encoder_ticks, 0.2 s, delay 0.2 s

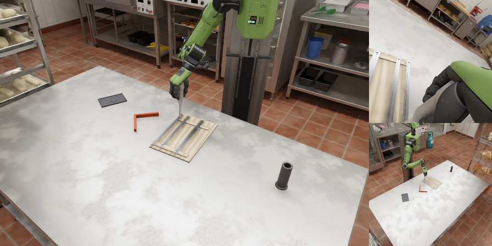R joints -6 31 130 -100 54, 400 -330 156, -1 -3 -100, 71 -71 1, 22, tips 14 20 124, 23 58 125, 6 58 125, -11 43 56. Torso joints 745. Base. Camera 1536 -102 845, -79 -14 -59, -18 98 0
1983,2402,3529,905,2666,22,14,20,124,23,58,125,6,58,125,-11,43,56,745,0,0,2048

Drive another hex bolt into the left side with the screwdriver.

1978,2401,3514,919,2669,7,15,27,123,23,54,124,6,55,124,-10,43,56,744,0,0,2048
